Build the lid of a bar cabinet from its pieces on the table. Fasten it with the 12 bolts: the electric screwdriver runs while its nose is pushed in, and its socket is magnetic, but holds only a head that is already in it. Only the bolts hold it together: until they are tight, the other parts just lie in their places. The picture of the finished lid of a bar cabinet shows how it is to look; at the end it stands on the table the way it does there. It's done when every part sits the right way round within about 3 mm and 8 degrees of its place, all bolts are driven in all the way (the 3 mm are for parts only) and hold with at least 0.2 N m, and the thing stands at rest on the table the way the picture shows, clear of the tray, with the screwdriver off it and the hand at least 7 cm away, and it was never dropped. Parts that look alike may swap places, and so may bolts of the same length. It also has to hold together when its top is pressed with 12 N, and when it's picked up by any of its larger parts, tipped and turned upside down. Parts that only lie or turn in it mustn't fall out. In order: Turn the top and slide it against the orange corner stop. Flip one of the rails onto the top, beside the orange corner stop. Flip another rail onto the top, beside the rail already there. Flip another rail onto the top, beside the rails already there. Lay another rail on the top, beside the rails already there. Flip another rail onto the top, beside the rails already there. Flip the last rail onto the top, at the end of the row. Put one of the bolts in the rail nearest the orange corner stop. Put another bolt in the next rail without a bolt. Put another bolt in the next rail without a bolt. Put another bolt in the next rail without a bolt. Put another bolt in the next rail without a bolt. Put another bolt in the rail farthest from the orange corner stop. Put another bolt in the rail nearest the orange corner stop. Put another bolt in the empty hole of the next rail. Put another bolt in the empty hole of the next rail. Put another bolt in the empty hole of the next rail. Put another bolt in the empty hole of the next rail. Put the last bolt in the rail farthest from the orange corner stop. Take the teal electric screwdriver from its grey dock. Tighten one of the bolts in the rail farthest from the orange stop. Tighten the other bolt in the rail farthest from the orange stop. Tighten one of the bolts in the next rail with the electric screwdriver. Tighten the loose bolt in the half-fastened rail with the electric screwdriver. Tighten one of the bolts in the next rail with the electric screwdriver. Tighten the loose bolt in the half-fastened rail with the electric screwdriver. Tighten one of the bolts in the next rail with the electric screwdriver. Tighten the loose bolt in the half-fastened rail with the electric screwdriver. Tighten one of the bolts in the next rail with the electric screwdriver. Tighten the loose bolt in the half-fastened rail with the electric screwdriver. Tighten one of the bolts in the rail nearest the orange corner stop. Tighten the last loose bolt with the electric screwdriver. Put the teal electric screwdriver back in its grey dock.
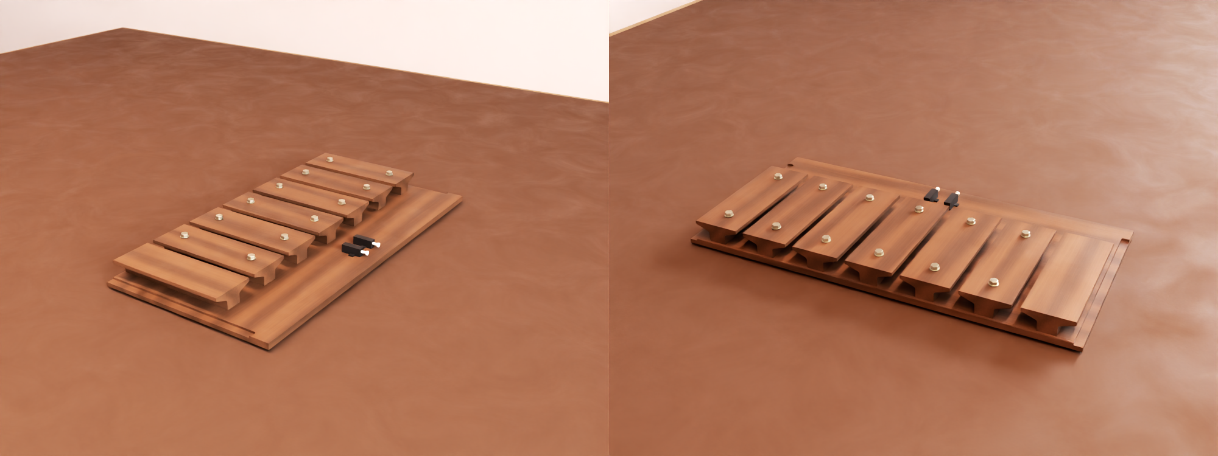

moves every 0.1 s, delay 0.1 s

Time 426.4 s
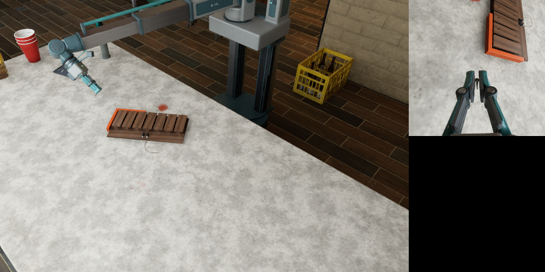C543 R385714558569565468495460409006e368675589

R536500457506509479500
R537499457506509479500
R536500459507508479500
R535500459507507479500
R535501459508506479500
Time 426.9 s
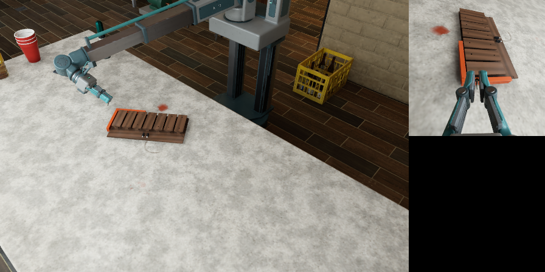C543 R400713540581545463472473408006e375685575

R536501458508506479500
R536505459508505479500
R534508461507504480500
R525512471505503485500
R516515481503502490500
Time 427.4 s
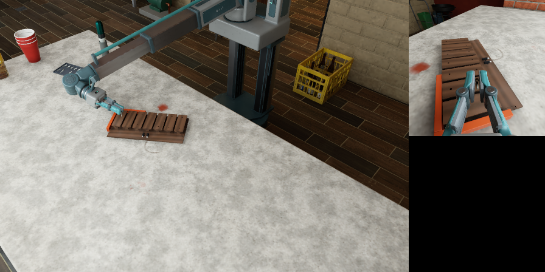C543 R415714523589524460460494408006e384697561

R507511492
R502506497
hold
R500501500
hold
hold
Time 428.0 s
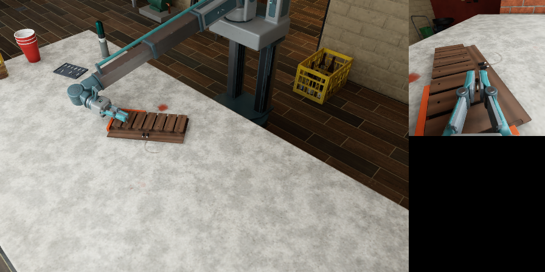C543 R419718518590517459458500409006e387704557

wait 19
R500501500501500500500
R500501501
R500502501501501500500
R500502501
R500503500
R500503500
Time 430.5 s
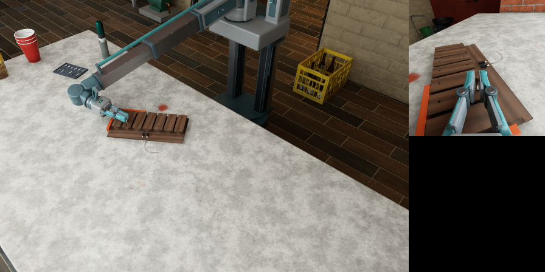C543 R419719518589518459458501409006e387704557

hold
R500502500
R500503500
R500504500
R500505500
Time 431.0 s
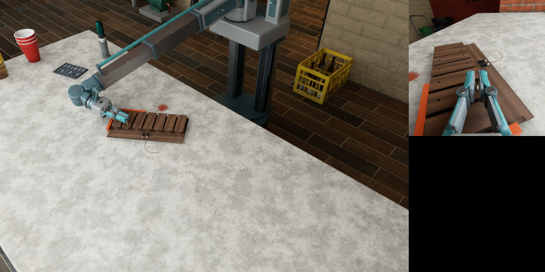C543 R419720518589518459458501409006e387705557

R500505500
R500505500
R500505500
R500504500
hold
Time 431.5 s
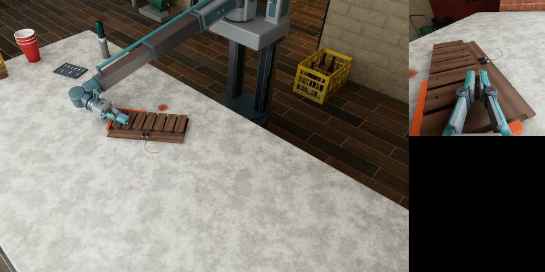C543 R419722518589518459458501409006e387707557

hold
hold
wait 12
R500500500500500500514
R500500500500500500504
hold
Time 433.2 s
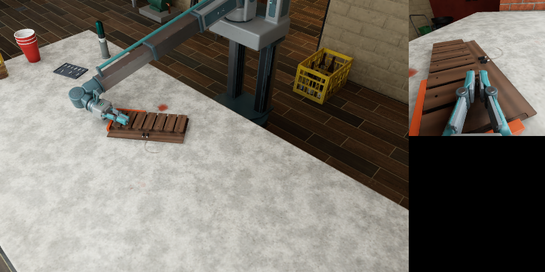C543 R419723518589518459458501409011e387708557

hold
hold
hold
hold
hold
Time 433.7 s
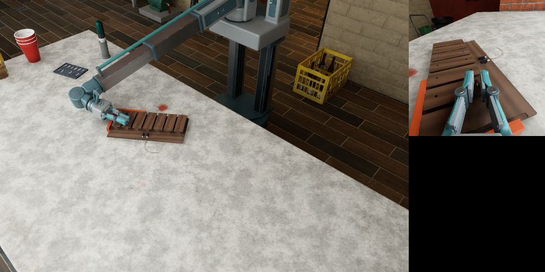C543 R419723518589518459458501409010e387708557

hold
hold
hold
hold
hold
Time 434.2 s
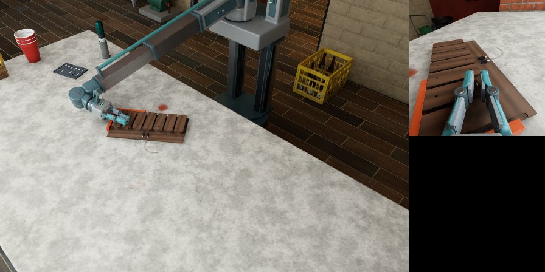C543 R419723518589518459458501409010e387708557

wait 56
R500498500
R500493500
R498488502500500501500
R493484507498499504500
R485483516496498509500
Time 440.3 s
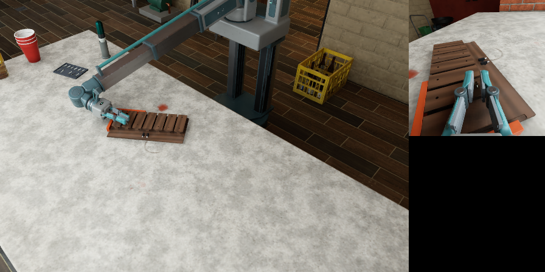C543 R419721518589518459458501409010e387706557

R475486528494497514500
R469489537492496518500
R465492541491495520500
R465495541491494521500
R464497542491494521500
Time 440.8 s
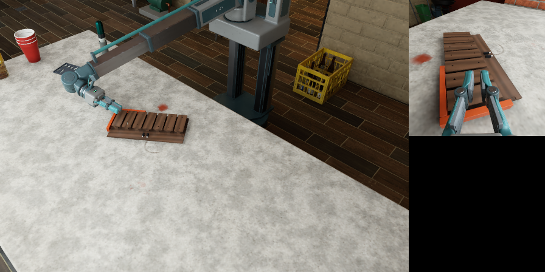C543 R409715529586531460463485408010e380694567

R463498542492493521500
R463500543492492521500
R463500542493491521500
R464500543493491521500
R464501543493490521500
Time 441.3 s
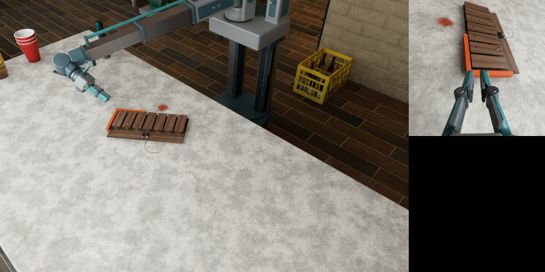C543 R394715547577552463480465408010e371683581

R463502543493490520500
R462501542494489520500
R461501543495488520500
R462500542495488520500
R462501542496487520500
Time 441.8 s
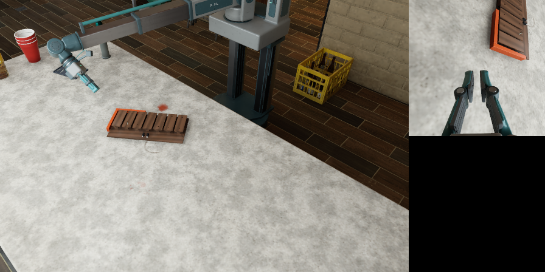C543 R378715565564570468506454412010e364675595

R463500541496487519500
R463500541497486519500
R463501541498486519500
R462502542498485519500
R463502543499485519500
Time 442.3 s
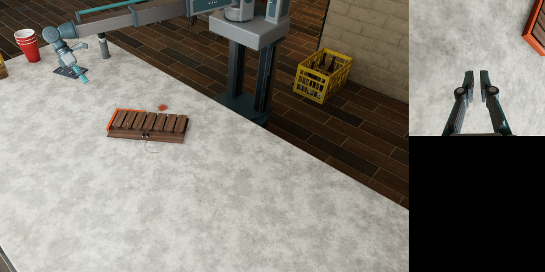C543 R362716583548584474535455418010e358668608

R463503543499485518500
R463503543500485518500
R463504542501484518500
R463505542501483518500
R464505542502483517500
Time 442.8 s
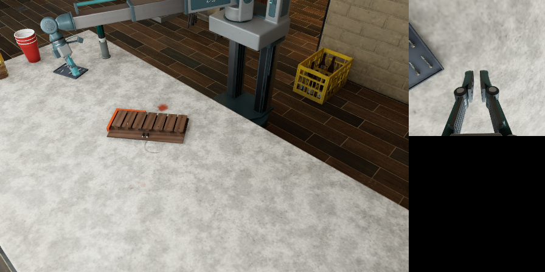C543 R346717601529594482563467430010e353664620

R463506542503483517500
R462507543503484516500
R462509542504483516500
R464511541505484516500
R468512535505485514500
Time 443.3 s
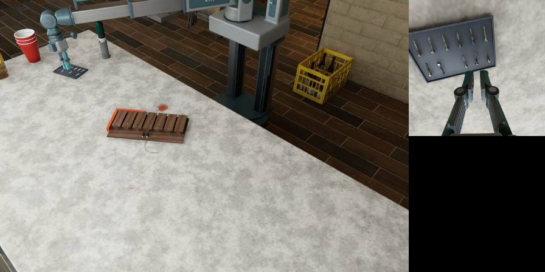C543 R329720620508599491586489450010e348664634

R478514525504489510500
R486514515502493506500
R494511507
hold
hold
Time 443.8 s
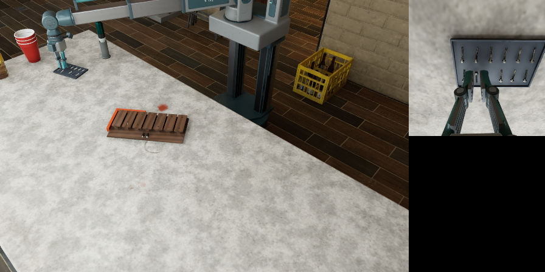C543 R321725629497600495592501461010e347668639

R500500500
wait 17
R500501500
R501503501500501500500
R502505501500502500500
R502506501
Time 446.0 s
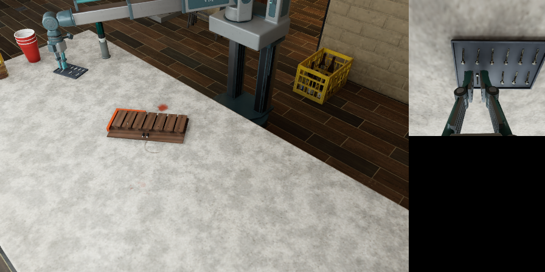C543 R321726629497600495592501461010e347668639

R501506500
R500506500
R500505500
hold
R500502500
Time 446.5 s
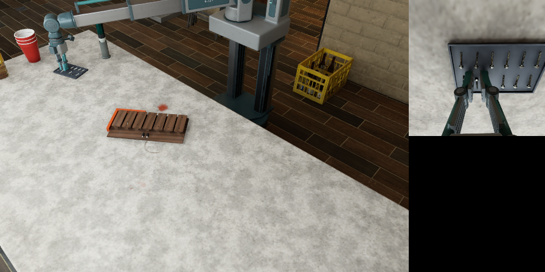C543 R322728629497600495591501459010e348671639

R499502500
R499502500
R499502500
hold
R500500500
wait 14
R499500500500500500495
R499500500500500500495
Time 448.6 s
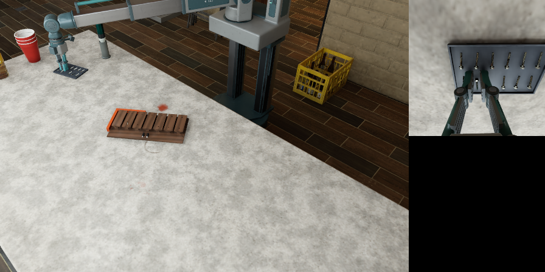C543 R322728629497600495591501460010e348671639

R499501500500500500495
hold
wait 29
R501498500
R502492498501500501500
R508486492502498502500
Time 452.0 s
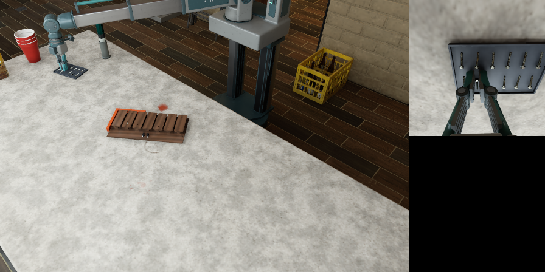C543 R322728629497600495591501460006e347671639

R519482481505493506500
R531482470507489509500
R541485460510486512500
R545488454511484513500
R547490451512483513500
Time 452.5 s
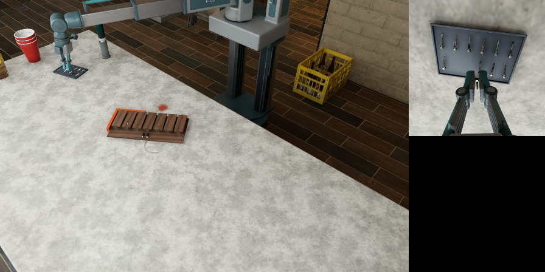C543 R332721619486599503595514472006e360666629

R548490451513483512500
R548490451514484512500
R548491451514484512500
R547493450515485511500
R548493450515485510500
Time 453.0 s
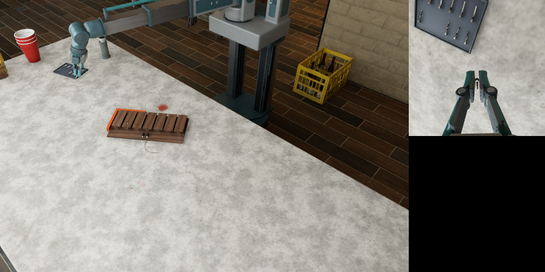C543 R352717598466593516594534500006e389664604

R548494450516485510500
R548494450517485510500
R548495451517486509500
R547496451518487509500
R548496451518487508500
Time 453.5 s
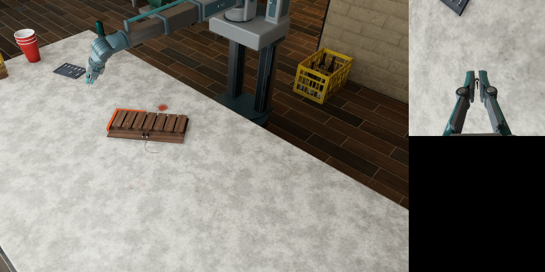C543 R372714576449581528585543529006e417667580

R548496451519487508500
R548496451520488508500
R548497451520489508500
R548499451521489507500
R549500452521490506500
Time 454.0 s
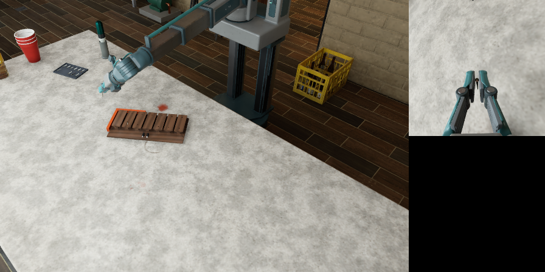C543 R392713555434565538573541555006e442674556

R549499452521491506500
R548498452521491506500
R547499452522492506500
R547500452523493506500
R548501452523494506500
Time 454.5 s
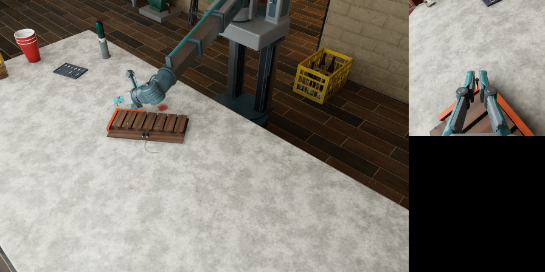C543 R413712535424545546561525575006e465683533

R548503452523494505500
R546506452522495505500
R539509457519496504500
R528514469514498503500
R516514483
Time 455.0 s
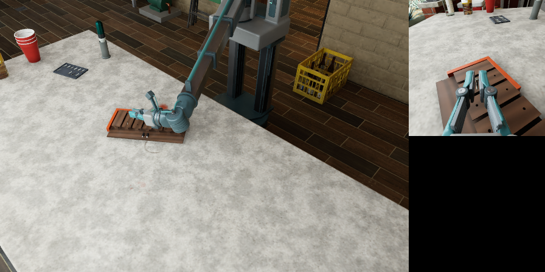C543 R433716514417523551553503585006e487698508

R507510493
hold
hold
hold
hold
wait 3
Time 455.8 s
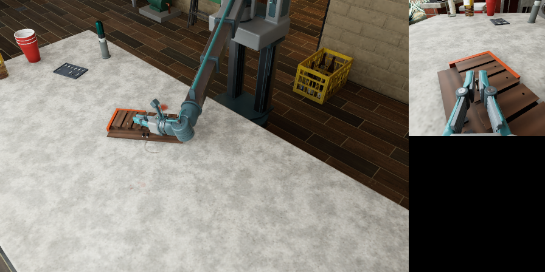C543 R434718512417521552553501585006e488701506

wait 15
R500500500501499500500
R500502501
R500503501502500501500
R500503501
R500503500
R500503500
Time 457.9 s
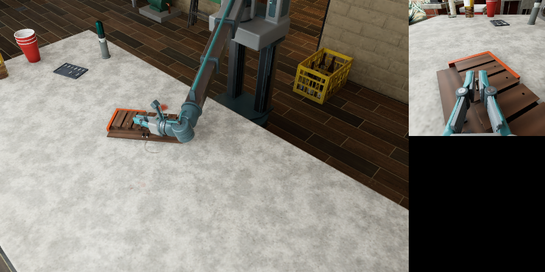C543 R434719512417520552553500585006e489703506

hold
R500502500
R500502500
R500504500
R500505500
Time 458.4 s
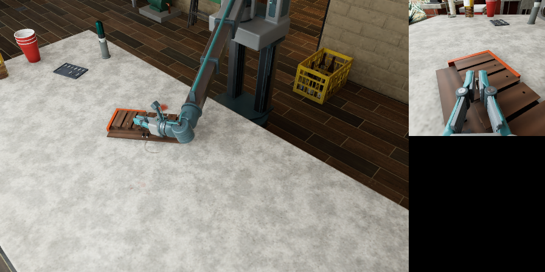C543 R434720512417520552553500585006e489704506

R500505500
R500505500
R500505500
R500505500
hold
